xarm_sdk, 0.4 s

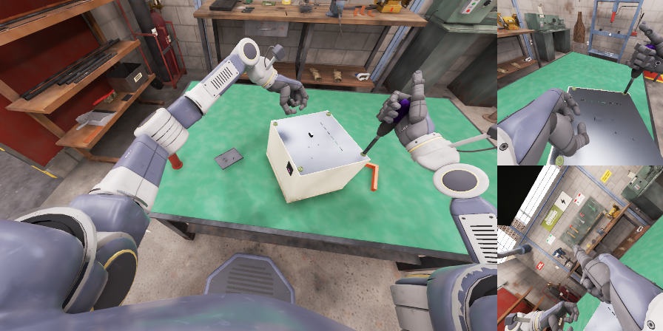R 518 -261 1135, 51 86 8, 85 -51 12, 0, tips 66 95 80, 21 37 72, 5 32 64, -11 30 62, -29 44 74. L 585 -98 1025, -47 -44 -77, -69 72 1, 6, tips 18 -32 107, 18 -62 107, 6 -43 74, -10 -40 66, -21 -39 59. Base. Camera 106 7 1375, 57 7 -82, 13 -99 0
right.set_servo_cartesian([518.1, -261.2, 1134.8, 54.9, -81.8, -175.6])
right.set_gripper_position(0)
right.move_thumb(66.2, 94.7, 79.6)
right.move_index(21.3, 37.4, 72.0)
right.move_middle(5.4, 31.8, 64.1)
right.move_ring(-11.1, 29.7, 62.0)
right.move_little(-28.7, 43.6, 74.0)
left.set_servo_cartesian([584.5, -97.8, 1024.9, 179.6, -40.0, -135.8])
left.set_gripper_position(54)
left.move_thumb(17.7, -31.5, 106.8)
left.move_index(18.2, -62.3, 107.5)
left.move_middle(6.3, -43.0, 74.5)
left.move_ring(-9.8, -40.0, 65.8)
left.move_little(-21.2, -38.8, 59.4)
base.move(0.0, 0.0, 0.0)

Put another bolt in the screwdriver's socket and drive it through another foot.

right.set_servo_cartesian([517.6, -260.8, 1145.6, 54.6, -81.9, -175.3])
right.move_thumb(64.5, 95.6, 79.3)
right.move_index(21.4, 38.1, 69.4)
right.move_middle(5.4, 34.3, 59.9)
right.move_ring(-11.7, 31.5, 59.5)
right.move_little(-28.8, 43.5, 72.8)
left.set_servo_cartesian([584.3, -97.8, 1024.8, 179.6, -40.0, -135.8])
left.set_gripper_position(57)
left.move_thumb(17.7, -32.0, 107.2)
left.move_middle(6.3, -43.1, 74.7)
left.move_ring(-9.8, -40.1, 65.3)
left.move_little(-20.7, -38.9, 59.3)
base.move(0.0, 0.2, 0.0)
